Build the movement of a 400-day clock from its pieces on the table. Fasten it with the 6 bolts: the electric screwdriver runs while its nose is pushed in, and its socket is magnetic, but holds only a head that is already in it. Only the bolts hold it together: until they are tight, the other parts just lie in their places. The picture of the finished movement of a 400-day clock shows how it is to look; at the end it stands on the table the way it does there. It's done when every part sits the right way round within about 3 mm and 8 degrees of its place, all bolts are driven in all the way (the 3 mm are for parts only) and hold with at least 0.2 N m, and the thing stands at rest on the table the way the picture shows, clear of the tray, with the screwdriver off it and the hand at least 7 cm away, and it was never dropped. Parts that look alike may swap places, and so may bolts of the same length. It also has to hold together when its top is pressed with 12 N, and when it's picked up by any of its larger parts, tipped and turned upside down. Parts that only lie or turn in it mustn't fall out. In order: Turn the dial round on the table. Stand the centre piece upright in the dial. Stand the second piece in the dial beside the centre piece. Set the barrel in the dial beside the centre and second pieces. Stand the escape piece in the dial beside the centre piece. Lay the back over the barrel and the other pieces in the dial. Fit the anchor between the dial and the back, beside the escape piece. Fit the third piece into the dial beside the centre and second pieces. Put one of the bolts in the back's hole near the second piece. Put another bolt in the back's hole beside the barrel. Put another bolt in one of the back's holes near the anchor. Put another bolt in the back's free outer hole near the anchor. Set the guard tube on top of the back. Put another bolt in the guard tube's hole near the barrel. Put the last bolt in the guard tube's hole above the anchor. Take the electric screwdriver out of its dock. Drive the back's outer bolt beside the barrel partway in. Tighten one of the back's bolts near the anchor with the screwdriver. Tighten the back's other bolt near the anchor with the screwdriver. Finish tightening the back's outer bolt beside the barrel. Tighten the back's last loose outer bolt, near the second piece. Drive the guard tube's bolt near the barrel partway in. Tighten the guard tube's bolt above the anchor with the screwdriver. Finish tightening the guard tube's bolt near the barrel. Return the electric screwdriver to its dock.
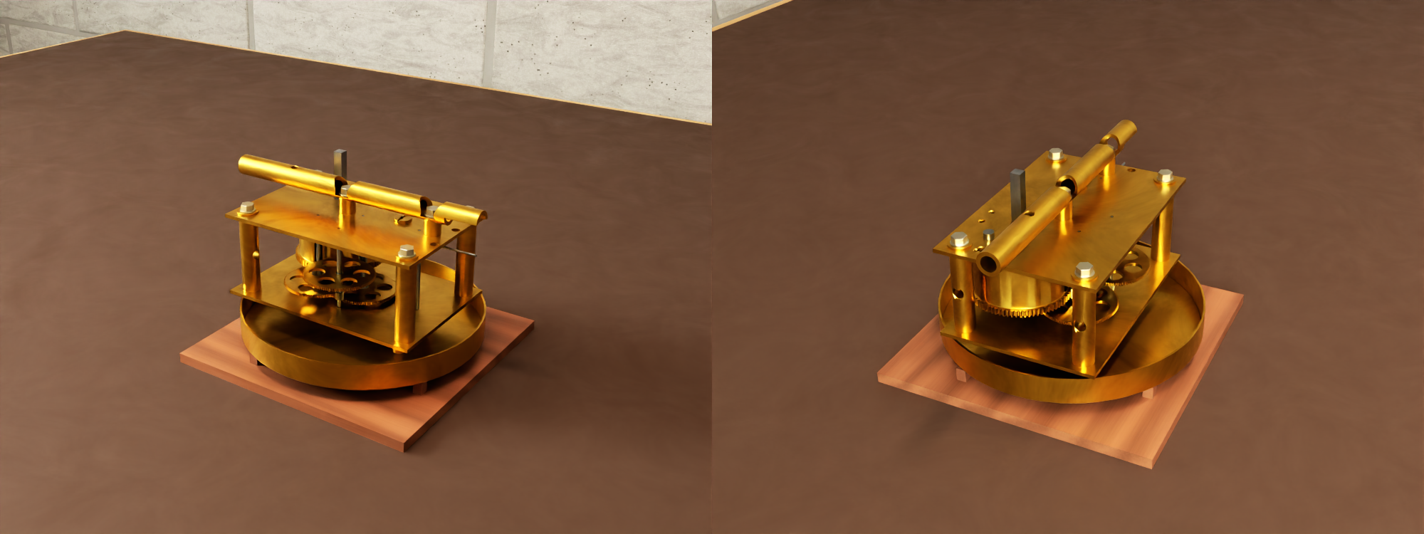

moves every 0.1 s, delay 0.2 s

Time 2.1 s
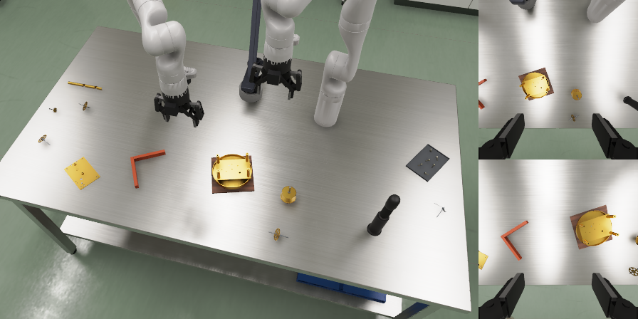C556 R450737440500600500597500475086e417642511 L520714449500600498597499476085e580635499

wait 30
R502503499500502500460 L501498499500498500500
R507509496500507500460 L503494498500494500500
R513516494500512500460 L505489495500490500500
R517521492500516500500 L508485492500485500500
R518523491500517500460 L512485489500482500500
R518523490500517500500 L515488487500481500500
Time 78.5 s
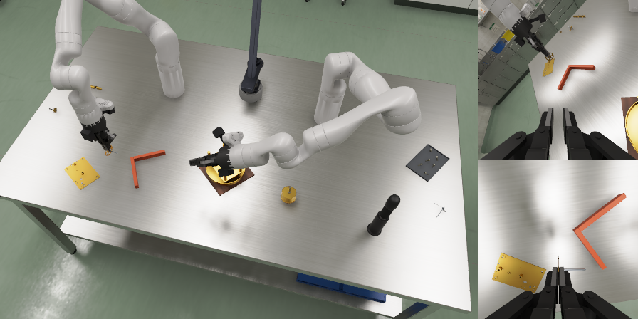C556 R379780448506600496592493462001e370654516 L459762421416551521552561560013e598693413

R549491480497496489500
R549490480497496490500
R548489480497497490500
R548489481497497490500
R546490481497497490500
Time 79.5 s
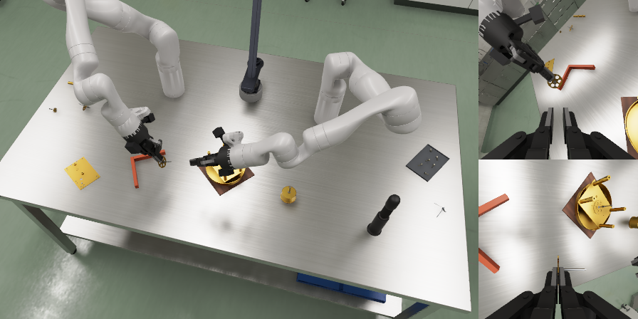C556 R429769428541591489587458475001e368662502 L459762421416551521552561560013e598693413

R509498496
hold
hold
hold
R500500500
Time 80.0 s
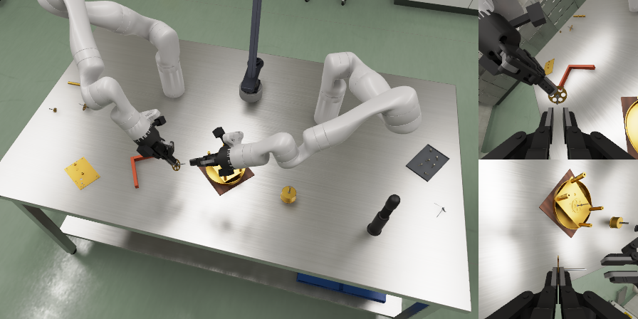C556 R439767425548587487584450478001e368664499 L459762421416551521552561560013e598693413

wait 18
L498501500498501501500
L495503501494504502500
L491505502490506502500
L488506501488508503500
L488507502489507503500
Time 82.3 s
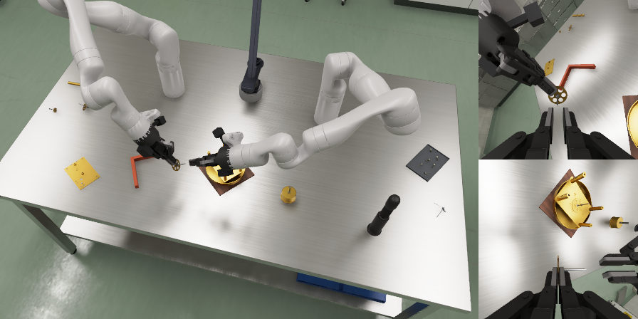C556 R439767425548587487584451478001e368664499 L458762421416550521552564557013e598694412

L490507501493504502500
L491504502496502501500
L492504502
L494504502
L496503501500500500487
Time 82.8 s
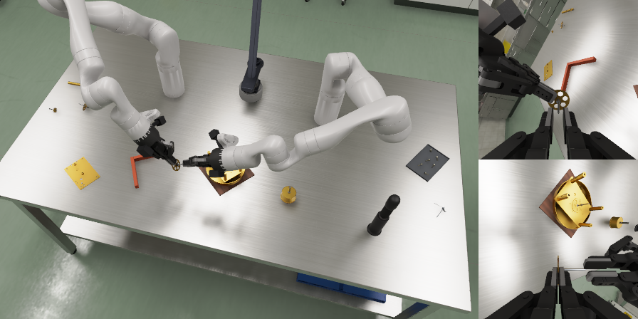C556 R439767425548587487584451478001e368664499 L452765422416550521555573540013e593698410

L497502500
hold
L500500500
R500500500
hold
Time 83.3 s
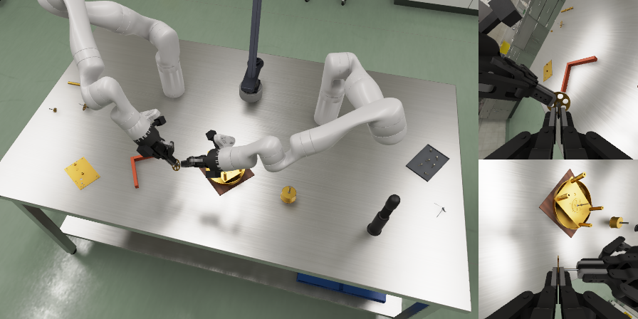C556 R439767425548587487584451478001e368664499 L450767422416550522555574540002e590699409

hold
hold
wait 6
Le507519493
hold
hold
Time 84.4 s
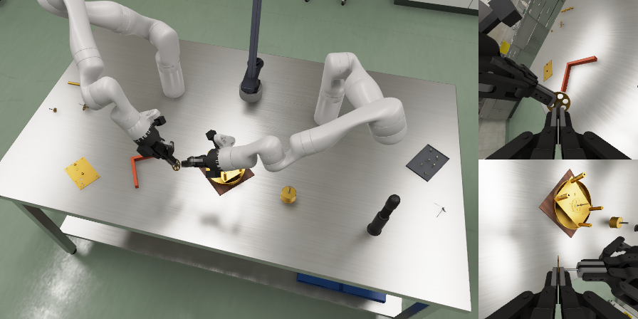C556 R439767425548587487584450478001e368664499 L450767422416551521555573540001e590699409

hold
hold
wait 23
R500500500500500500514
R500500500500500500508
hold
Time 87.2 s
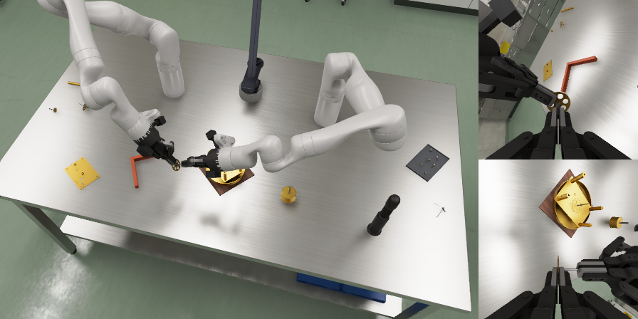C556 R439767425548587487584450478001e368664499 L450767422416551521555574540001e592704408

hold
hold
R500499500
R499497501
R496492501
R493487502500500500540
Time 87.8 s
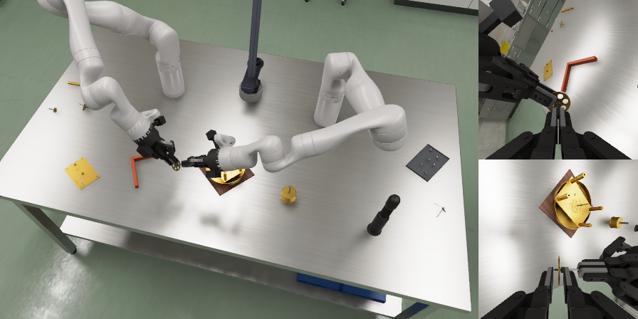C556 R439767425548587487584450478014e368664499 L450767422416550522555574540001e592704408

R489482504500501499540
R489480507501503497540
R490485513502507494540
R496495517503509491525 L501499500501499499500
R501507520504510490500 L504498498503498496500
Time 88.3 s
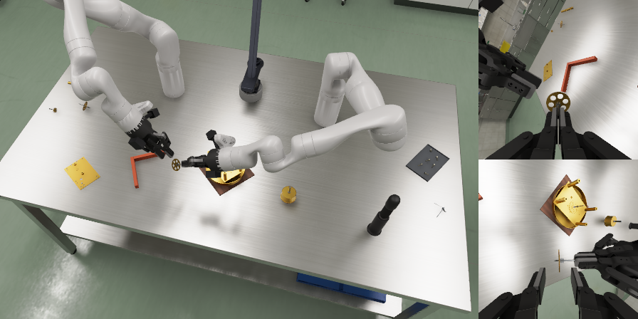C556 R435759427550586486582448475046e366662505 L450767422416550522555574540001e592704408

R507515519504511489500e476513514 L508496495505496493500
R509519518504510489500e472519510 L512494492508493491500
R510520516504510490500 L515494492509492489500
R513523516505510489500 L515494492509492489500
R515527516505511487500 L514494494508492489500
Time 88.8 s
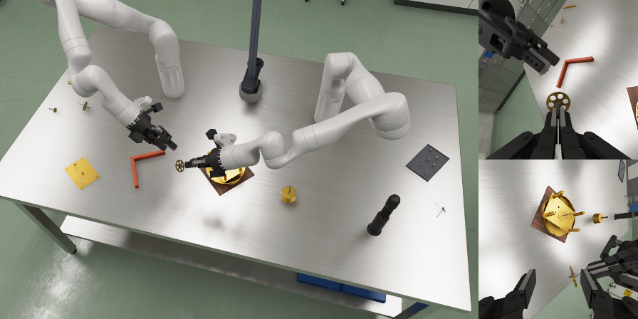C556 R436764436561577482565438457060e356666513 L454765420420557520558563551001e592696411

R516529516506512486500 L515494494508492489500
R518528515507512486500 L517494494508491488500
R519528513507511486500 L519494495509489487500
R519527511507510486500 L519494497509489487500
R519524508507509487500 L520494497508488488500
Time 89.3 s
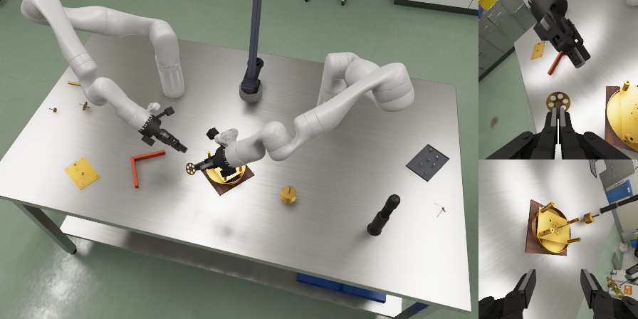C556 R444779444573564476539431439060e342682512 L463762416430569518559542569001e590680420

R518521505506508488500 L521495498508488488500
R520519502506507489500 L520496502507488488500
R520518500506507489500 L518497505506488488500
R516513500505505492500 L516499507506489489500
R509508499503503495500 L515501509505489490500
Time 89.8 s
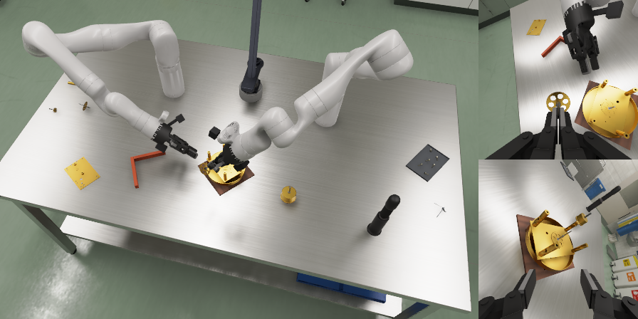C556 R454790447582549471514434427060e330710506 L473759416443581515549519585001e586665432

R505502499 L513503512505488489500
L511504516505487489500
R500500500500500500500 L509505517505487489500
L507507517504486489500
L503507517503486489500
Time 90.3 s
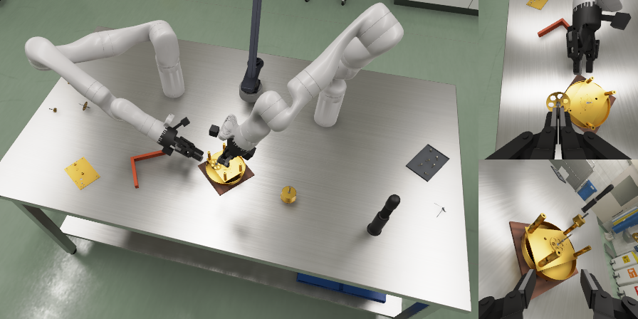C556 R458793447584545470507436424060e328723504 L480760422456589513530502595001e579655444

L500508518503486489500
L499508517502486489500
L498509517502486490500
L496509515501486491500
L495509514501487491500
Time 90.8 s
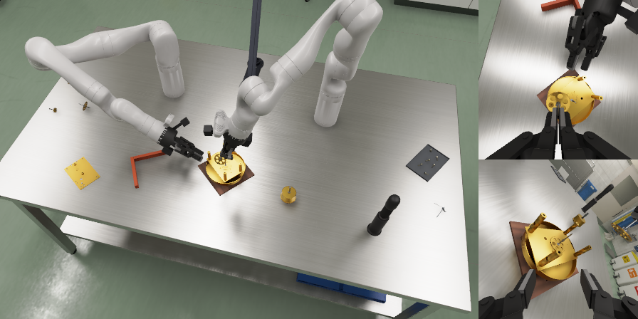C556 R458793447584545470507436424060e328723504 L481764431471595509504492600001e567650454

L494509514500486490500e470499517
L494511515500485490500e466500520
L493511516499484490500
L492510515499484490500
L491511514499485490500
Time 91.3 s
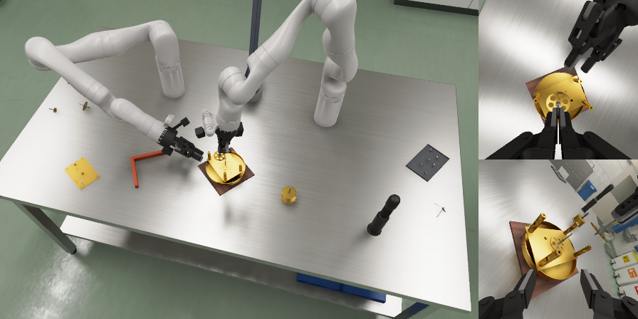C556 R458793447584545470507436424060e328723504 L478770438485599505476491597001e553649462

L493513512499486491500
L494517510499489493500
L495520507499493496500
L498523504499496498500
L499522501
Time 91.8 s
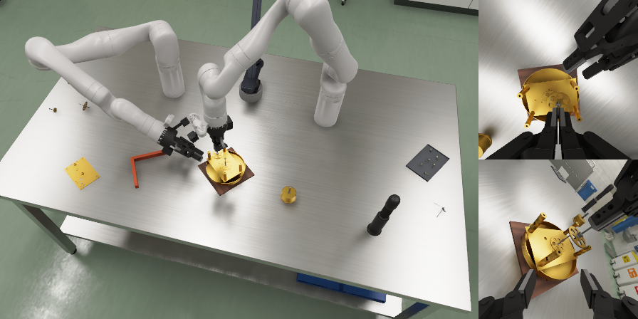C556 R458793447584545470507436424060e328723504 L474777445499600502453498588001e538653468

L500520500500500500500
L500515500
L501511500
L500505500
L500502500
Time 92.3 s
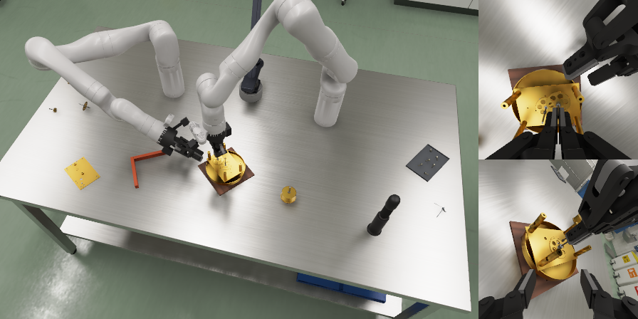C556 R458793447584545470507436424060e328723504 L474787445501600502451499587001e531657466

hold
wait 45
L501501500
L502502500
L503502499499499500500
L503502499
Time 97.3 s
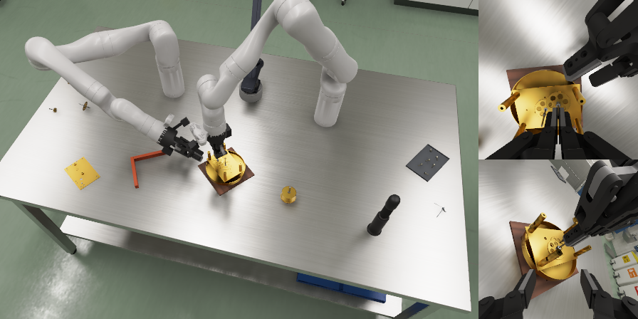C556 R458793447584545470507436424060e328723504 L474788445501600502451499587001e531658465

hold
L501501500
hold
hold
hold
hold
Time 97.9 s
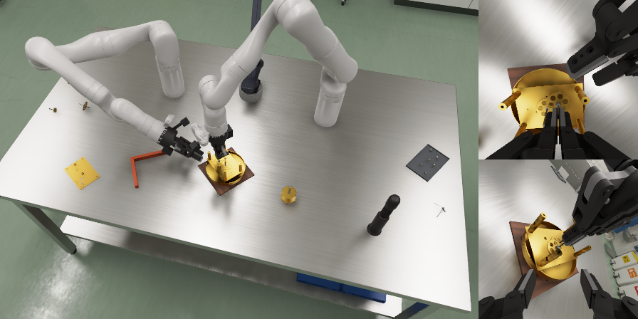C556 R458793447584545470507436424060e328723504 L475789445501600501450500587001e531657466

hold
hold
hold
hold
hold
hold
hold
L500502500
L500503500
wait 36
L500500500499500500500
L500501500498500501500
L500501500497500502500
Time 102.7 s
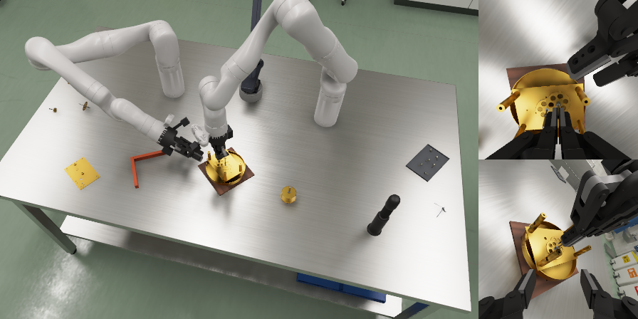C556 R458793447584545470507436424060e328723504 L475790445501600501450500587001e531658465

L500500500497500502500
L500500500497500502500
hold
L500500499499500500500
hold
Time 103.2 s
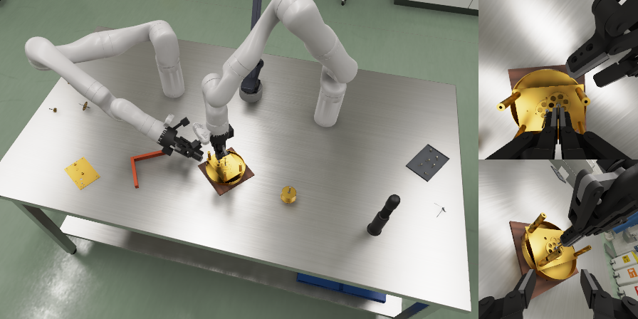C556 R458793447584545470507436424060e328723504 L475790445498600496450502587001e531656468

hold
L500500500
hold
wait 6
L500500500499500500509
hold
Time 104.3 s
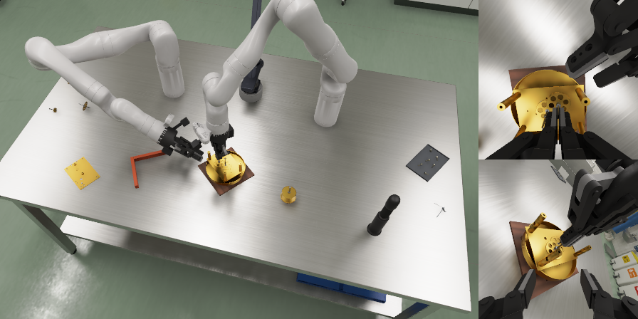C556 R458793447584545470507436424060e328723504 L475790445498600496450503587001e531656469

hold
hold
hold
L500500500
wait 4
L500500500500500500503
hold
hold
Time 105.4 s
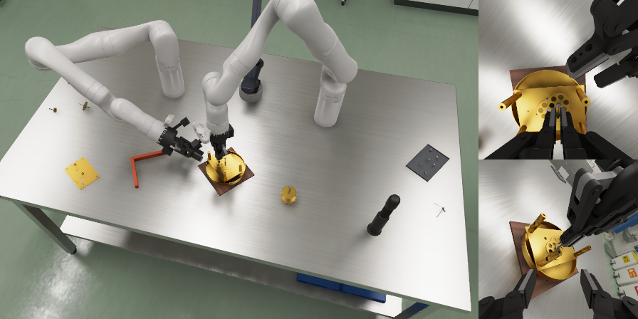C556 R458793447584545470507436424060e328723504 L475790445498600495450503587005e531656469

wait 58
L500498500
L500494500
L500488499
L500482499
L500474499
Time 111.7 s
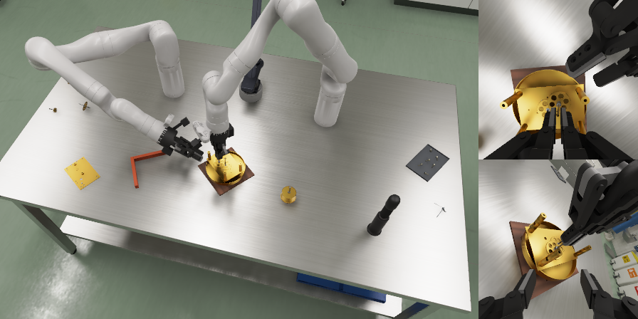C556 R458793447584545470507436424060e328723504 L475788445498600495450503587006e531656469

L500466500500500500540
L502467499500502500540
L505476498500505499540
L509487496500510499537
L513494495500515499500
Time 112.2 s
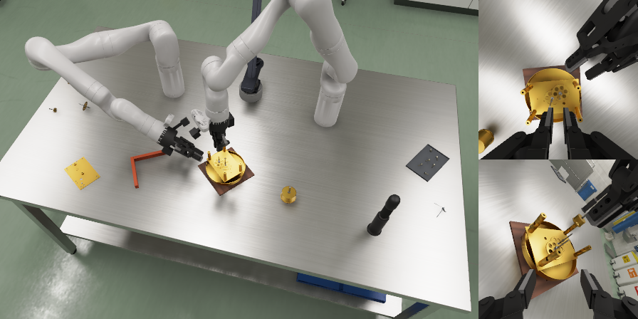C556 R458793447584545470507436424060e328723504 L475774445497600495452504588025e538650473

L517500494501517498500
L517502494501518498500
L517501493500518499500
L518501493500519499500
L519501493500519499500
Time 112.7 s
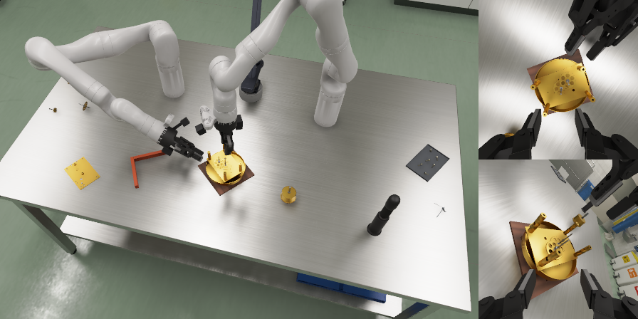C556 R458793447584545470507436424060e328723504 L483772442499600495478504598046e545648471

L519502494500518499500
L518502494500518499500
L518502493501518498500
L517501493501518499500
L517501493500518499500
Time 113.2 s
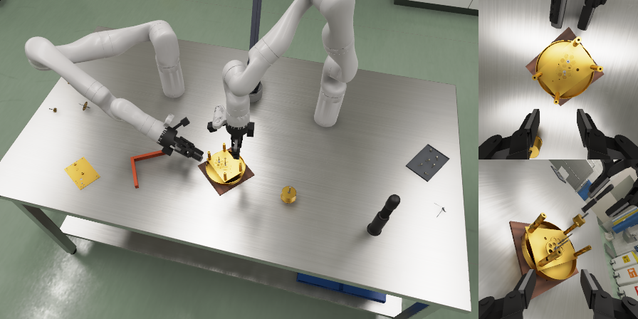C556 R458793447584545470507436424060e328723504 L492773439499600496512505599050e552647468

L517501493500518499500
L517501494500518499500
L517502493500517499500
L515501494500516499500
L516501495501516499500
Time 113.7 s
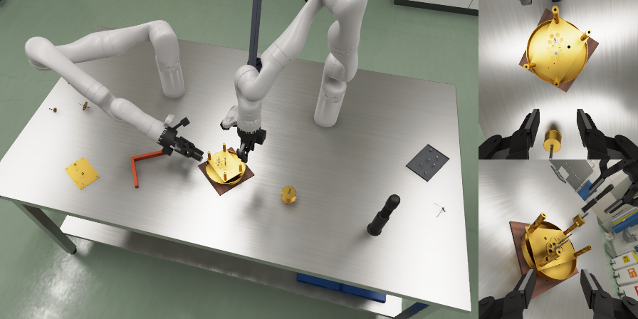C556 R458793447584545470507436424060e328723504 L501773436499600496544504590050e559646465

L517501494501517499500
L518502493501518499500
L518502494500518499500
L518502494500518499500
L517501493500518499500
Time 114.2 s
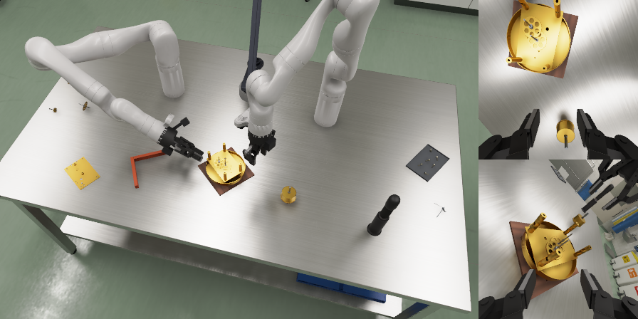C556 R458793447584545470507436424060e328723504 L510774433500600497570502571050e566646463

L517502493501518499500
L517502493501518499500
L517502493501518500500
L517501494500518500500
L518501493500518499500
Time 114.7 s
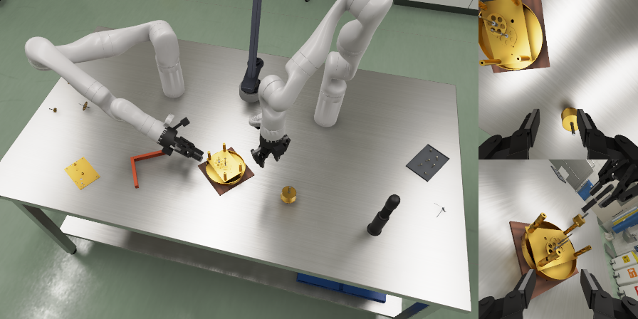C556 R458793447584545470507436424060e328723504 L519775430500600497590501545050e573646460

L518501493500518499500
L517502494501517499500
L516502495501516499500
L515501494501516500500
L517502494501517500500
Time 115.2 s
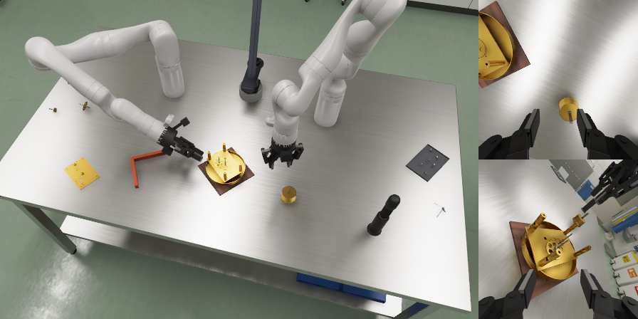C556 R458793447584545470507436424060e328723504 L529775426500600498599500513050e581646459

L518502494500517500500
L517501494500517499500
L514501495500514499500
L509501496500509500500
L505501498500505500500
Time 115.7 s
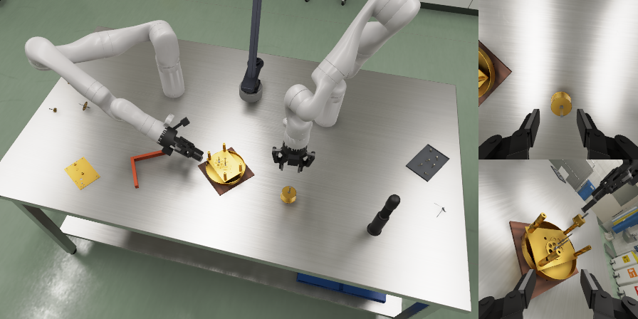C556 R458793447584545470507436424060e328723504 L537776423500600498599500483050e589647457

hold
hold
hold
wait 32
L500500500500500500470
L500501499500496500500
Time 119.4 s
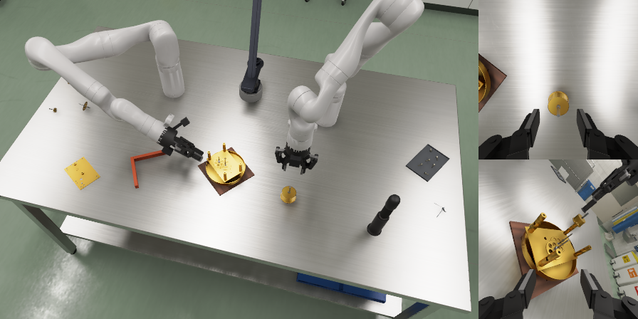C556 R458793447584545470507436424060e328723504 L539776423500600498597499476050e591648456

L500501499500491500500
L499501498500487500500
L499501497500485500500
L500501497500483500500
L500501497500483500500
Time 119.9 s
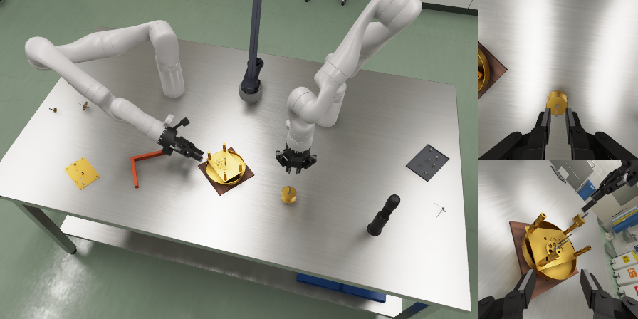C556 R458793447584545470507436424060e328723504 L539777422500600498600500490020e590648456

L499501498500484500500
L499502497500485500500
L499502497500485500500
L499502497500484500500
L499501497500483500500
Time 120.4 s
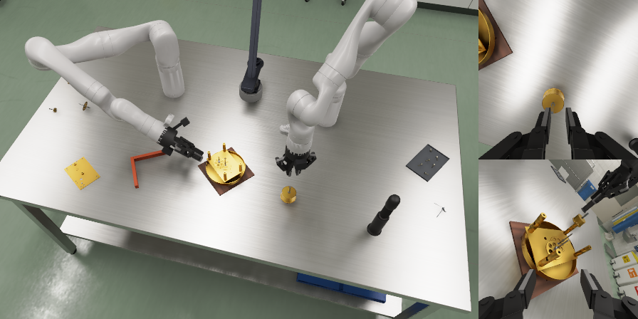C556 R458793447584545470507436424060e328723504 L539778421501600499598499520020e587647457

L499501497499482500500
L499501497499482500500
L500502498500482500500
L500502497500482500500
L500502497500482500500
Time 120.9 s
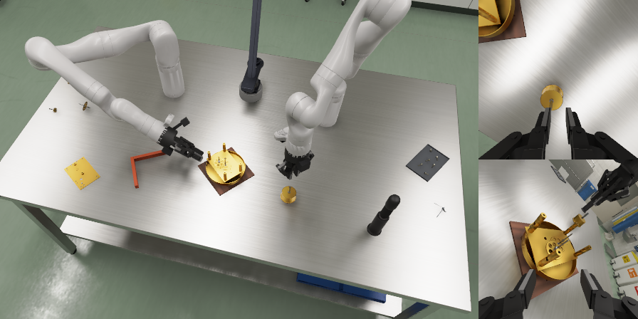C556 R458793447584545470507436424060e328723504 L538779419501600499587500549020e583647457

L499502497500482501500
L499501497500482501500
L499501497500483500500
L499501498500484500500
L500502498500484500500
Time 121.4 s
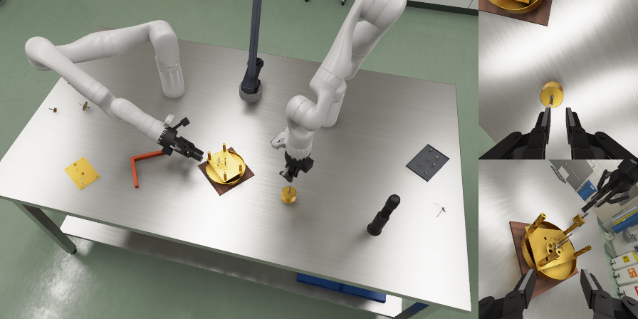C556 R458793447584545470507436424060e328723504 L538779417501600499566500575020e581647457

L499502497500484500500
L498501497500483500500
L499501497500483500500
L500502497499483500500
L500502497499483500500
